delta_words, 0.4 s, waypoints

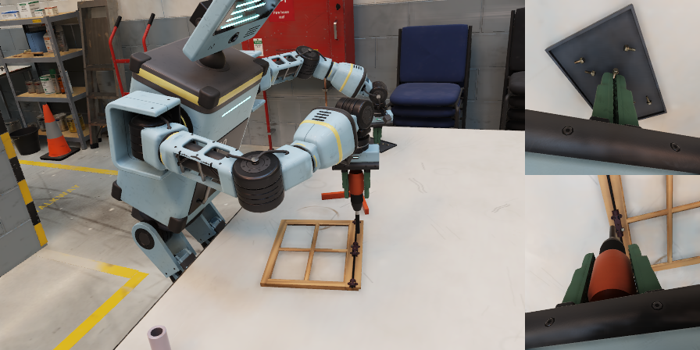R 173 561 1053, 0 100 0, -98 0 21, 38. L 384 730 1796, -1 99 11, -100 -1 2, 2. Base. Camera 755, -5 42 91, 99 11 0

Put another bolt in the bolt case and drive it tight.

R up 1 close 38 L left 1 down 10 away 1 tipaway 0 open 1 B500500500
